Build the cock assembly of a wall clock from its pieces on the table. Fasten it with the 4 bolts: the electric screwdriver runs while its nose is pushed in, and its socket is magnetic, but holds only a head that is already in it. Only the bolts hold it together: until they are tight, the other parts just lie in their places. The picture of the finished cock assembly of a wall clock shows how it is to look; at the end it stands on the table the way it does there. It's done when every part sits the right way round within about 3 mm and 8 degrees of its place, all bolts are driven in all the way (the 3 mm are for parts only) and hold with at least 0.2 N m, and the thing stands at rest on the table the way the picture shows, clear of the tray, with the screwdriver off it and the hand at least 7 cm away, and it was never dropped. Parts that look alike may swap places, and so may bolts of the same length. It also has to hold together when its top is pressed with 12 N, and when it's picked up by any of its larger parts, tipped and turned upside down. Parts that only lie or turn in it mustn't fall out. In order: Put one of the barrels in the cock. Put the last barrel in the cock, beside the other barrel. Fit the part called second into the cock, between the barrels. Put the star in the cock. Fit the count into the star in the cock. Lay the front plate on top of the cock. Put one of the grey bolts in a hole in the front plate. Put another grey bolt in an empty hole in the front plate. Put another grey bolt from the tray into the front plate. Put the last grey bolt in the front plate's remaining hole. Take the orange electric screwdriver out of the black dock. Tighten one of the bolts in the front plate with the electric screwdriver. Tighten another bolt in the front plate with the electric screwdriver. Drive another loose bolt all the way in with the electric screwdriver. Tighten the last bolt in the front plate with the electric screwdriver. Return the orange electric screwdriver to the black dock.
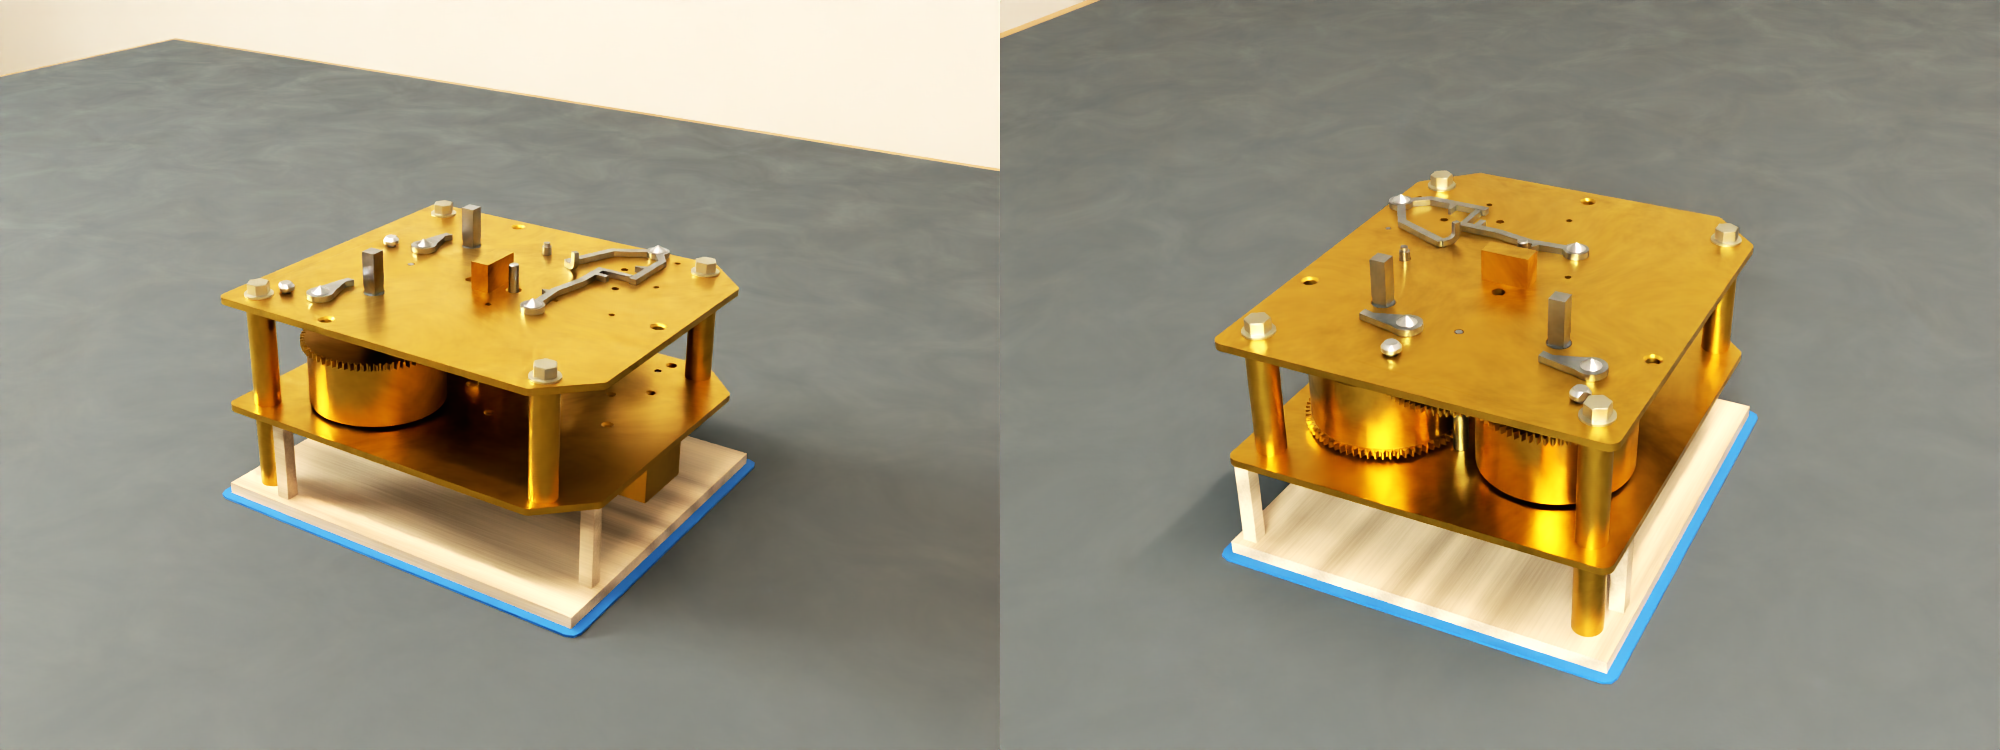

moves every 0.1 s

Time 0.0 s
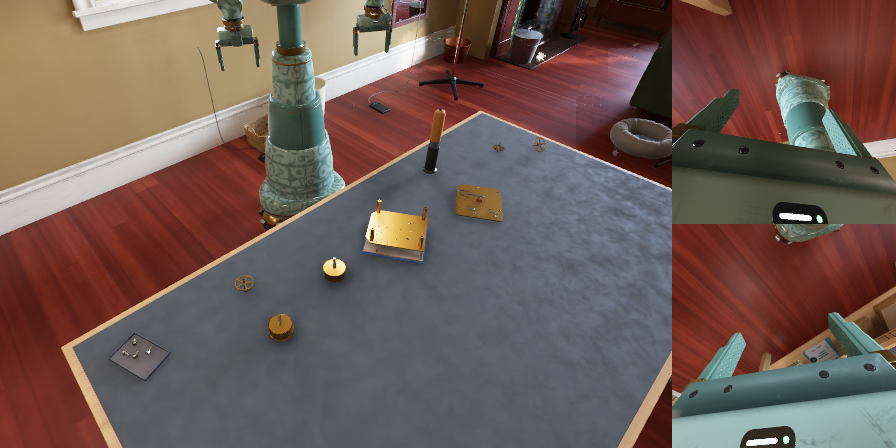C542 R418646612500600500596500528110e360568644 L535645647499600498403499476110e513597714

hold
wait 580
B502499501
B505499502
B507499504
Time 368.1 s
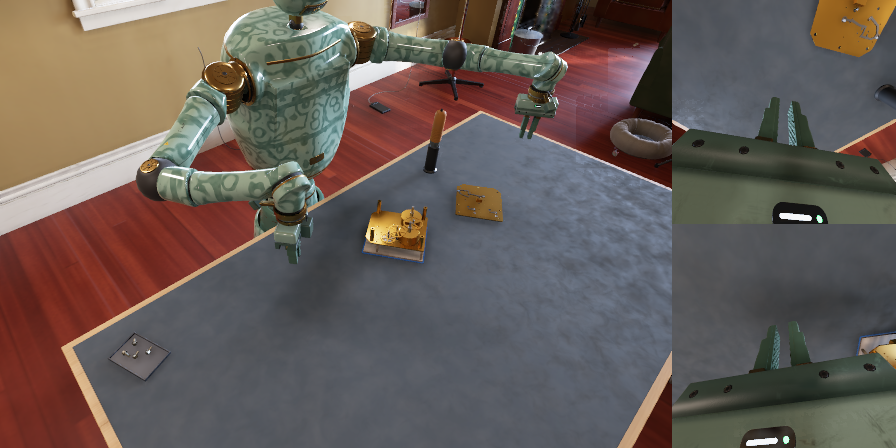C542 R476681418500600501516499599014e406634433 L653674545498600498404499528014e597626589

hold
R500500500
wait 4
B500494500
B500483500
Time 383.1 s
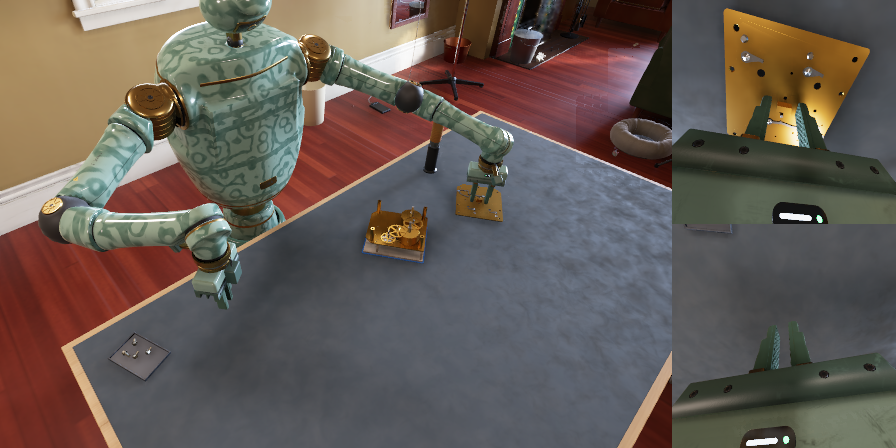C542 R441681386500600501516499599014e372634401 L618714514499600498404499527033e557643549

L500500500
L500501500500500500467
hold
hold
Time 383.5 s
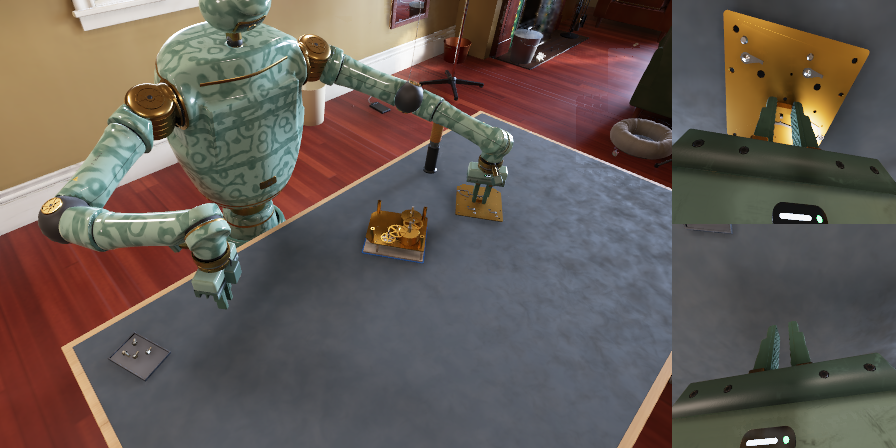C542 R441681386500600501516499599014e372634401 L618714514499600498404499527018e557643549

hold
hold
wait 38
L500499501
L500490501
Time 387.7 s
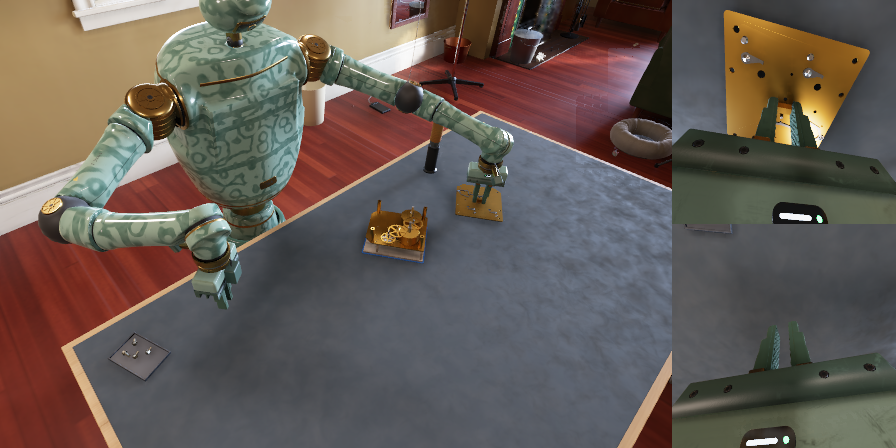C542 R441681386500600501516499599014e372634401 L618714514499600498404499527018e557643549

L500478500500499500500
L494467495499495500500
L485462491499491500500
L477465488500486500500e504486523
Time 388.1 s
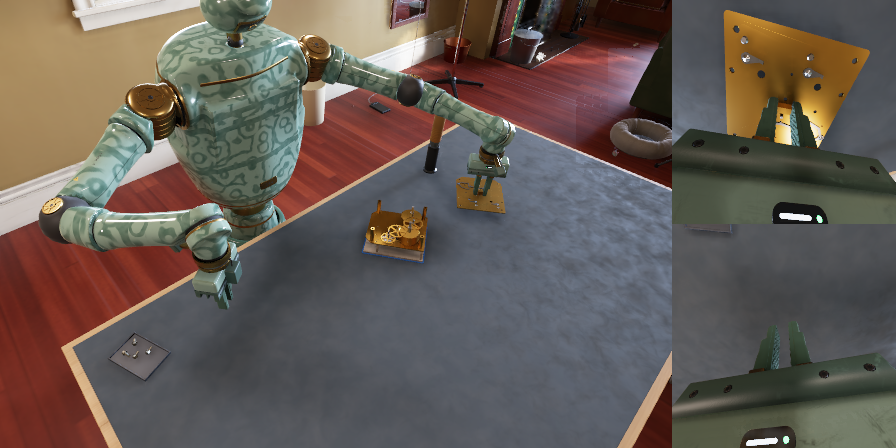C542 R441681386500600501516499599014e372634401 L615703512499600498402500520018e559639556

L471470486500483500500
L467474484499482501500
L467473483499481501500
L469476483500481501500
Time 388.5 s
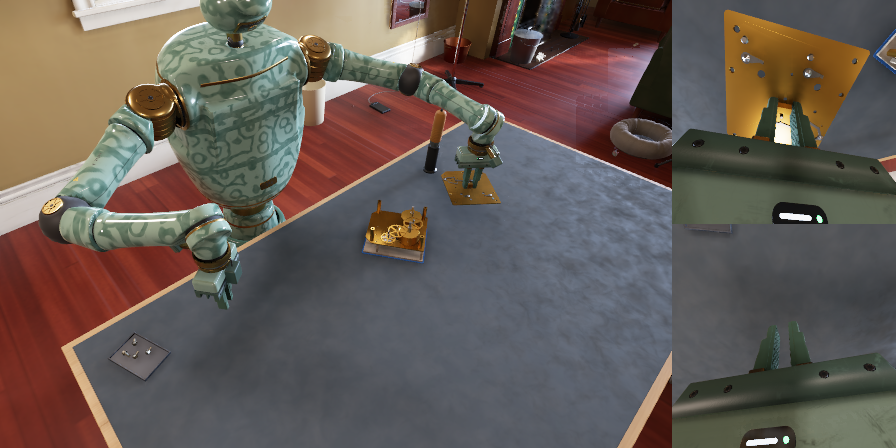C542 R441681386500600501516499599014e372634401 L601693506500600498400500494018e560635563

L470478482500481501500
L470480481499481501500
L470480480499481500500
L470482481500481500500
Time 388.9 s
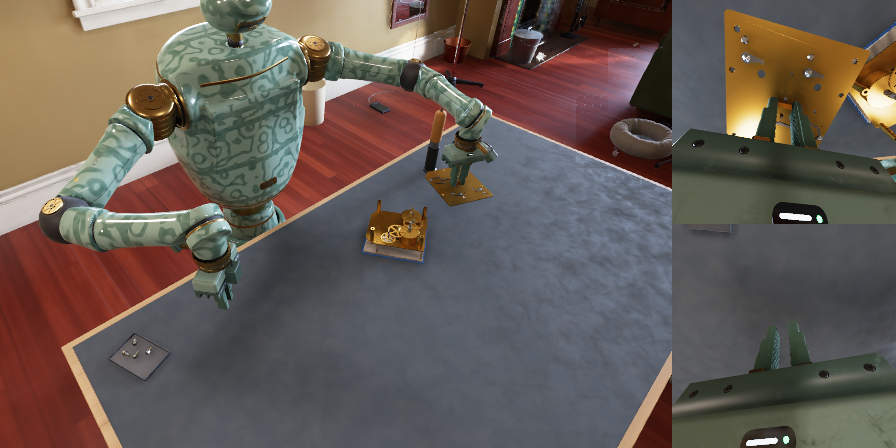C542 R441681386500600501516499599014e372634401 L588685499500600498406500466018e560631563

L470483480500481501500
L470486480499481501500
L469489481499481500500
L468490481500481500500
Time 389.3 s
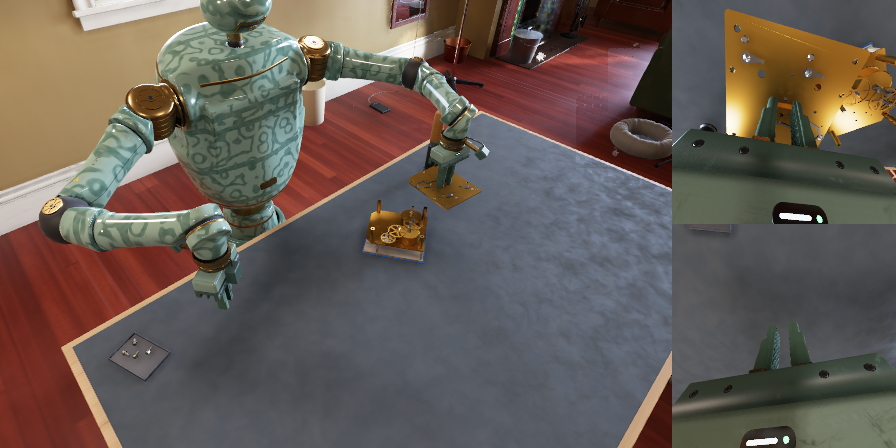C542 R441681386500600501516499599014e372634401 L575680490500600498419499441018e561629559

L469491480500481501500
L469493480499482501500
L468495481499482500500
L468496482500482500500
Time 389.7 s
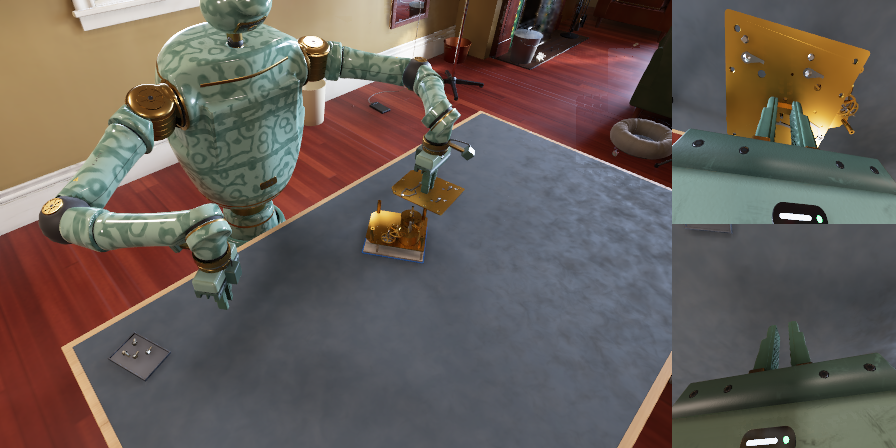C542 R441681386500600501516499599014e372634401 L561678482501600498439499421018e562627553

L469497483500481500500
L470499482500481500500
L471501483500482500500
L476505486500485500500
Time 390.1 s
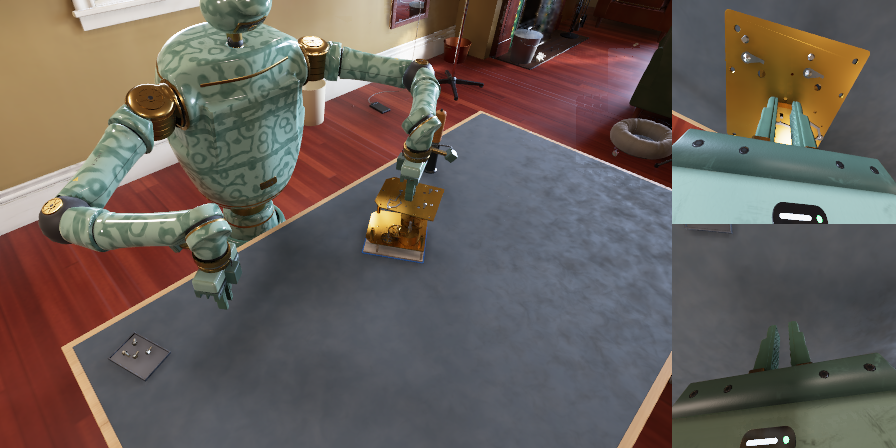C542 R441681386500600501516499599014e372634401 L548679474501600500463500407018e561625544

L482510490499490500500
L489514495499494501500
L496514499
L499508501500500500500
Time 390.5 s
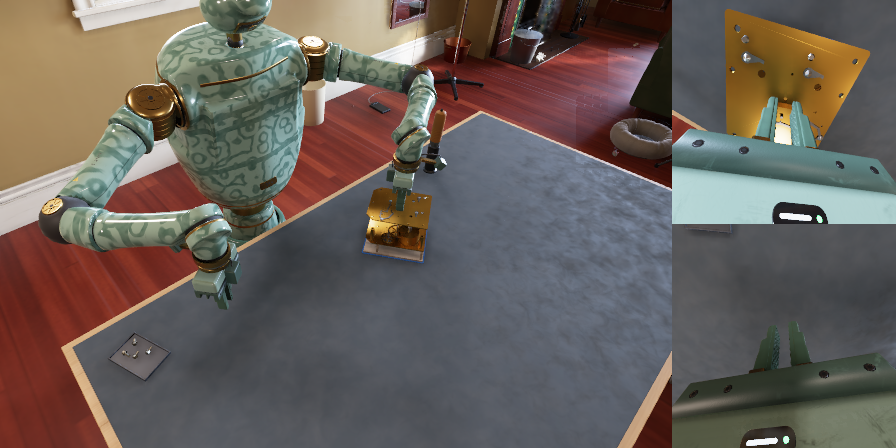C542 R441681386500600501516499599014e372634401 L543685471500600499473499404018e560628541

L499502501
hold
hold
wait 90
L500498500
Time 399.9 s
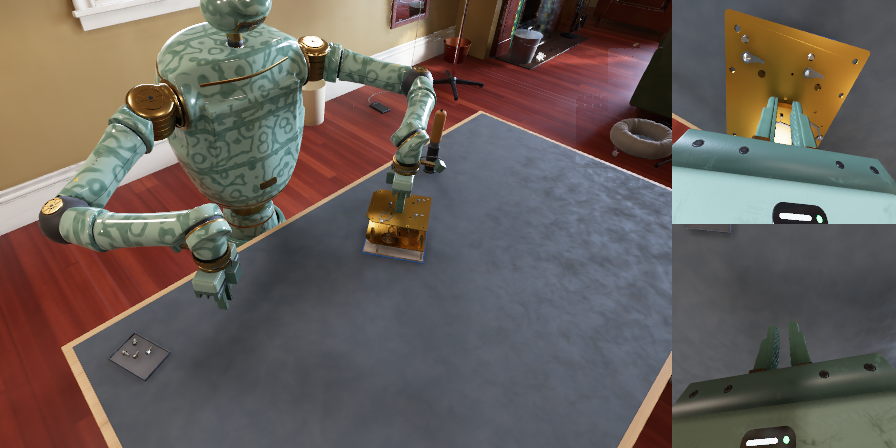C542 R441681386500600501516499599014e372634401 L543686471501600499473500404018e560628541

L500499499500498499500
L500500498
L500501498
L500501499
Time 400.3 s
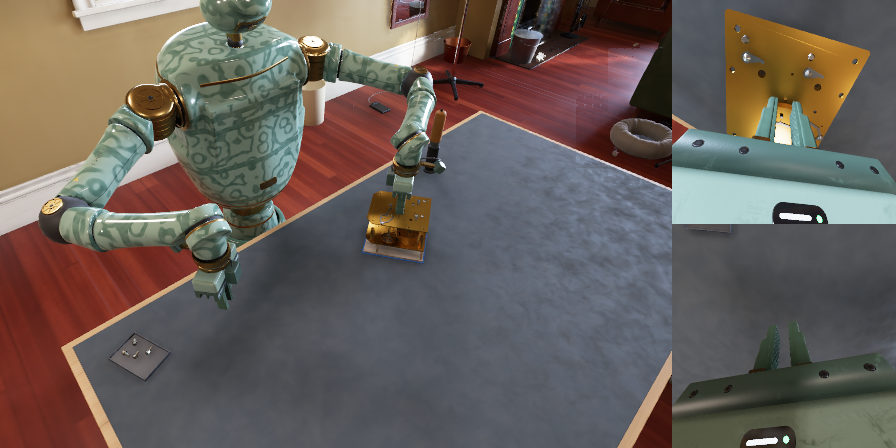C542 R441682386500600501516499599014e372634401 L543687470501600500475500403018e560629540

L500501500499499500500
L500501501
L499500501500500500500
L499499500
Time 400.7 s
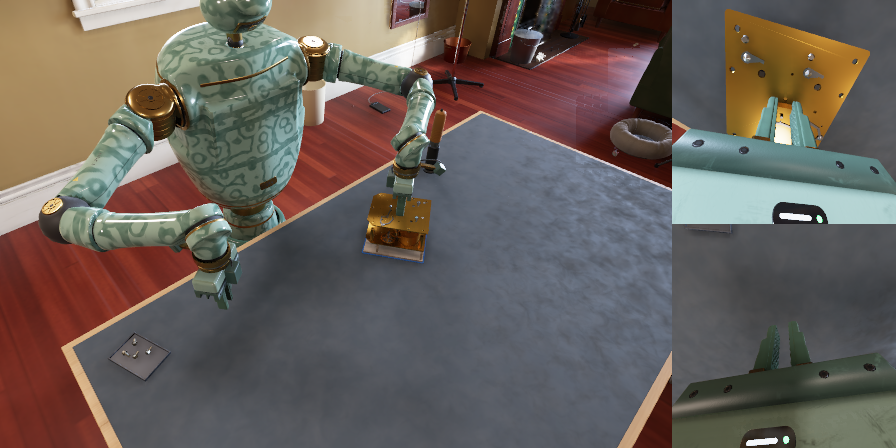C542 R441681386500600501516499599014e372634401 L544688470501600499475499403018e560630540

L499499500
hold
L500500501
L500501501
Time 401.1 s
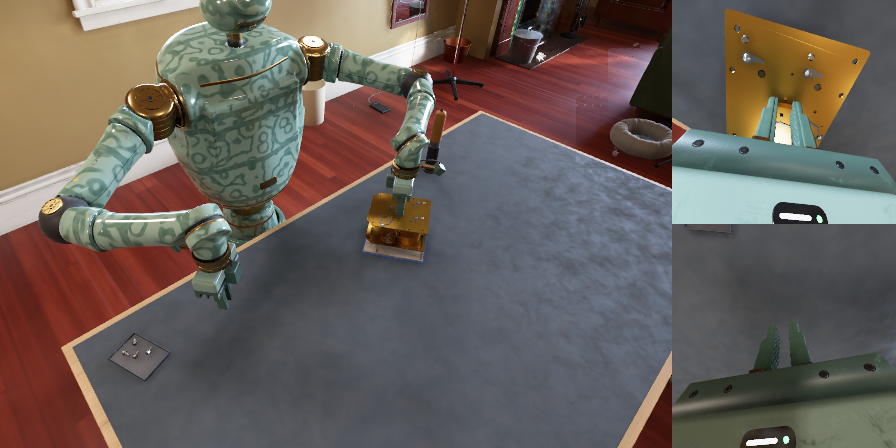C542 R441681386500600501516499599014e372634401 L544688470502600499475500403018e560630540

hold
hold
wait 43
L500499500
L500496500
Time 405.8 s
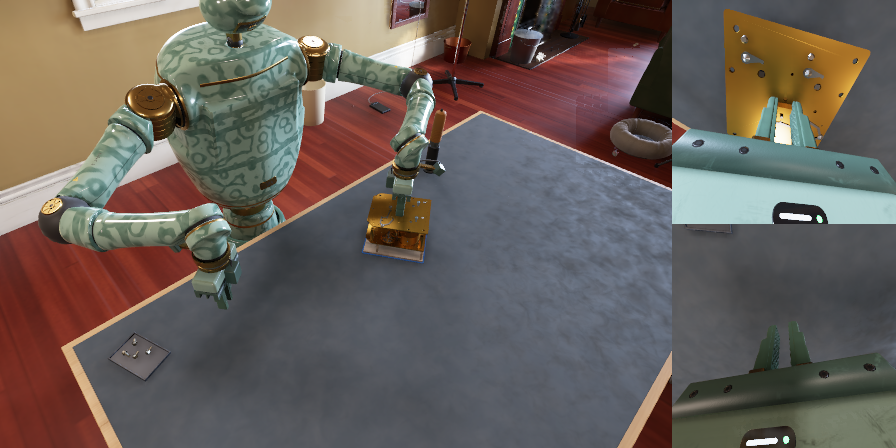C542 R441681386500600501516499599014e372634401 L544688470502600500475500403018e560630540

L499496500
hold
L498497501
L499498501
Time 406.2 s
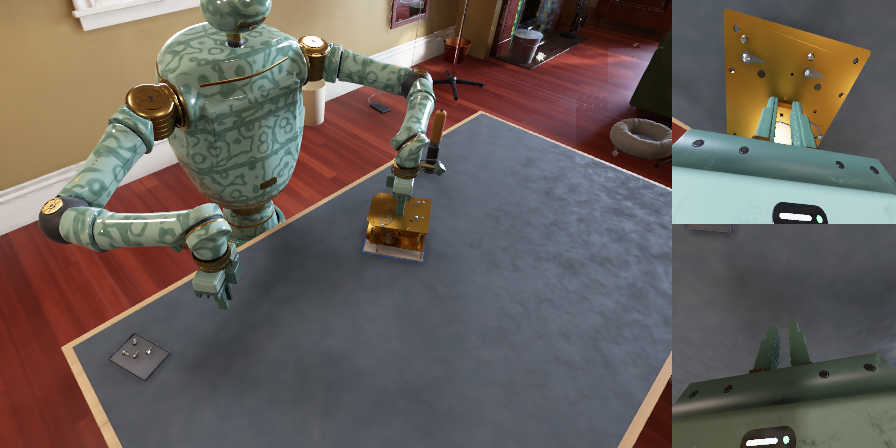C542 R441681386500600501516499599014e372634401 L543688470501600499475499403018e560630540

L499499501
L500499500
L500499500
hold
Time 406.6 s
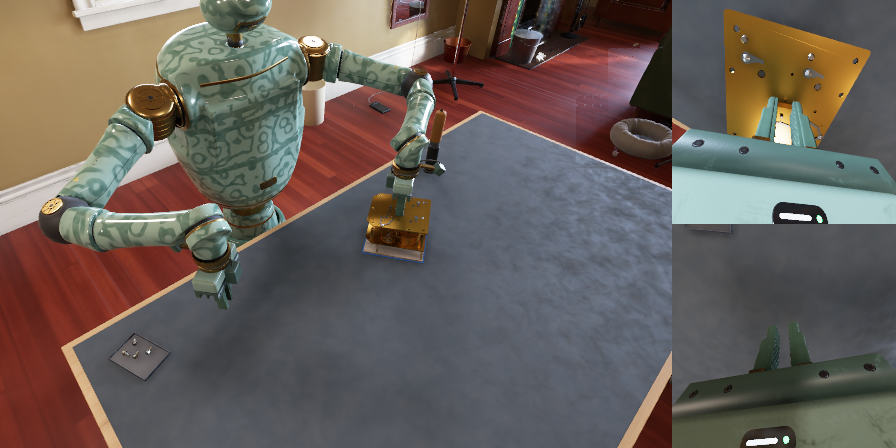C542 R441681386500600501516499599014e372634401 L543689470501600499475499403018e560630540

L499499500
hold
L500498501
hold
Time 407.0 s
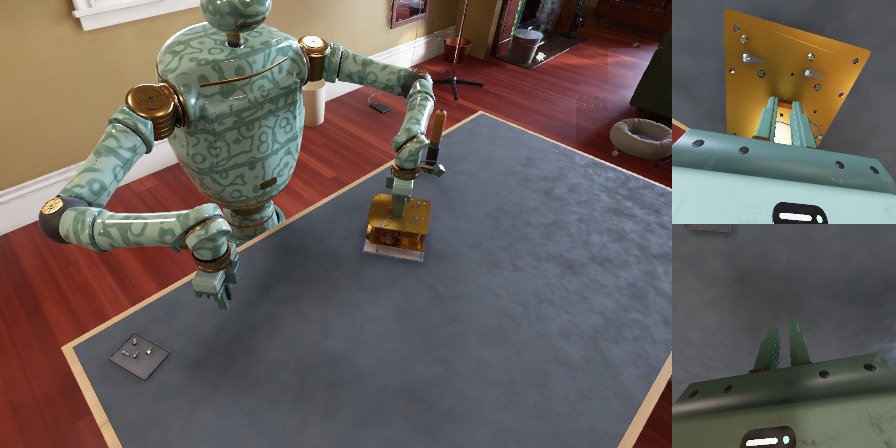C542 R441681386500600501516499599014e372634401 L543689470501600499475499403018e560630540

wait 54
L499498500
L499499500
L499501500500500501500
L499502501
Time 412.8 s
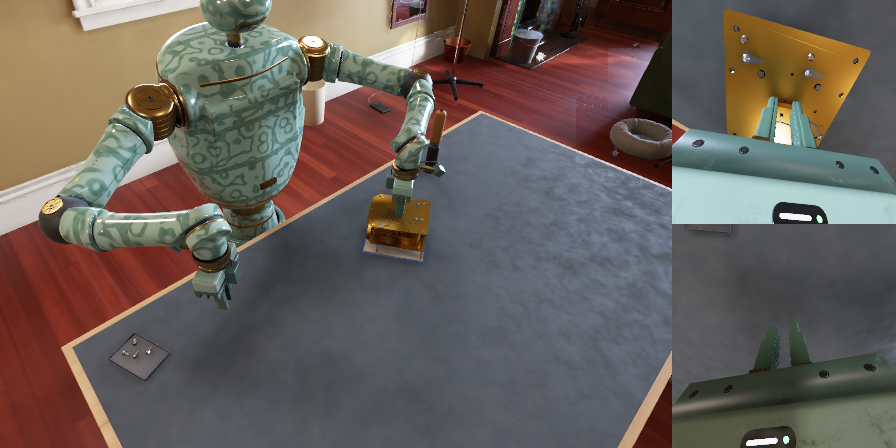C542 R441681386500600501516499599014e372634401 L543690470500600499475499403018e559630540

L499502501
L499501500
L499500500
L500500500
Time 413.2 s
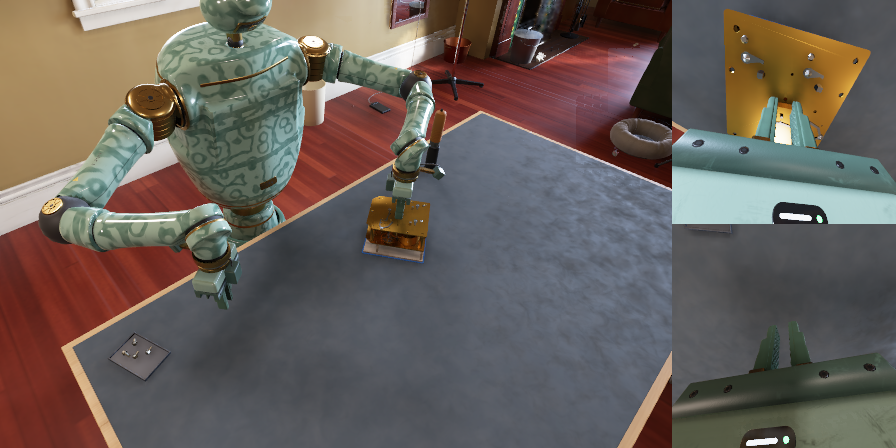C542 R441681386500600501516499599014e372634401 L543691470500600499475499403018e559631540

L500500501
L499500501
hold
L499499500
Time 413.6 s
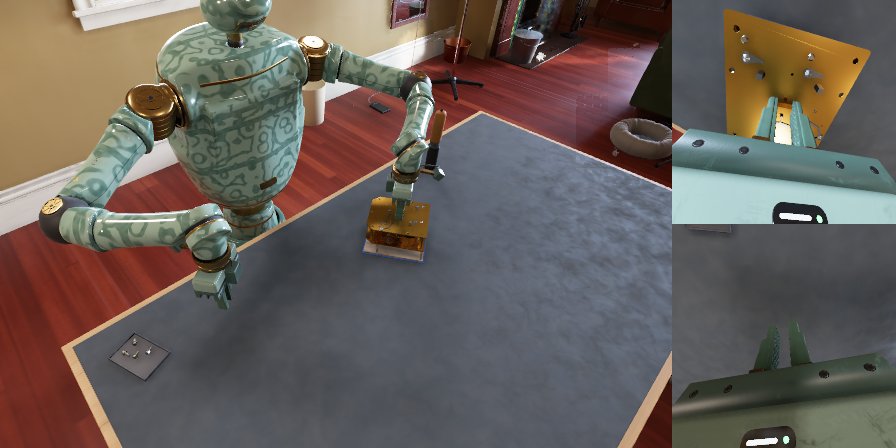C542 R441681386500600501516499599014e372634401 L543692470500600499475499403018e559632540

L499499500
L499500500
hold
L499499500
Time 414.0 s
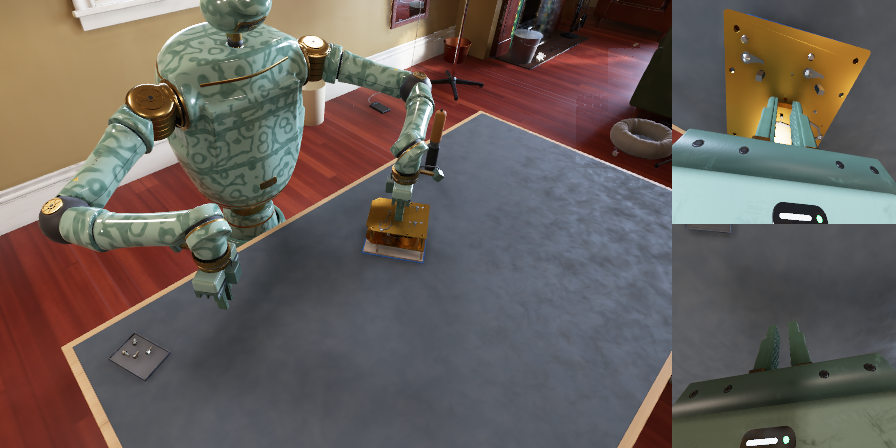C542 R441681386500600501516499599014e372634401 L543693470500600499475499403018e559632540

L500499501
L500500500
L500500500
L499500500500500501500
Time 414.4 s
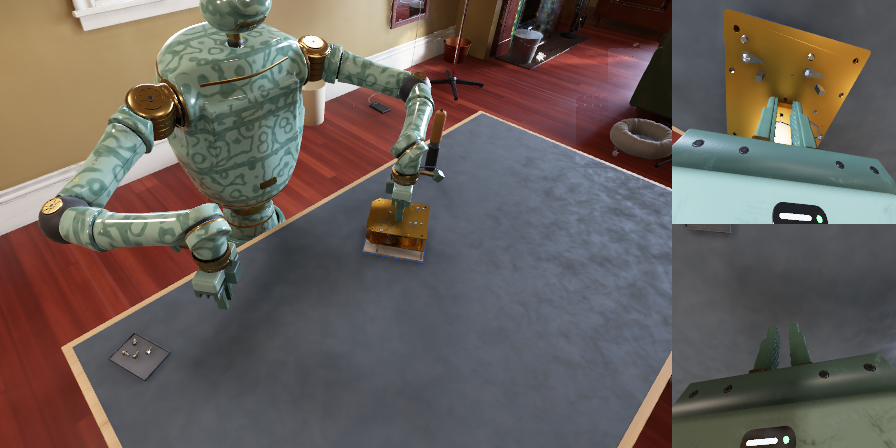C542 R441681386500600501516499599014e372634401 L543693470500600499475499403018e559632540

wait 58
L500499501
hold
hold
hold
hold
hold
hold
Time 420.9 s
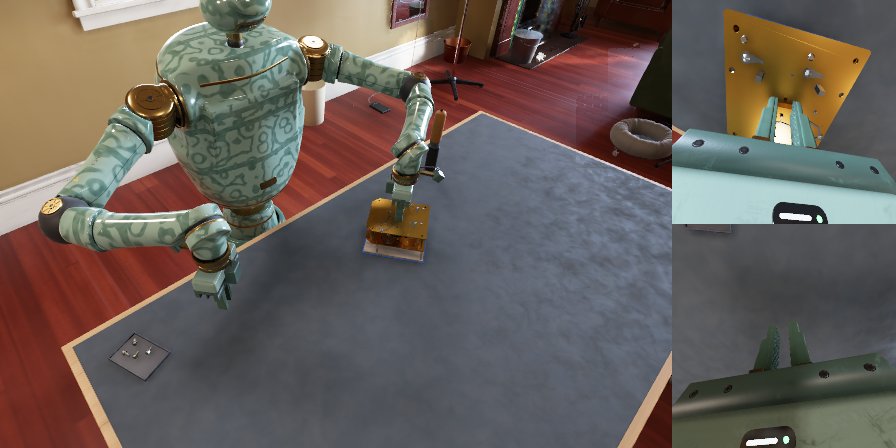C542 R441681386500600501516499599014e372634401 L543693470500600499475499403018e559632540

hold
hold
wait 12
L500499500500501500500
hold
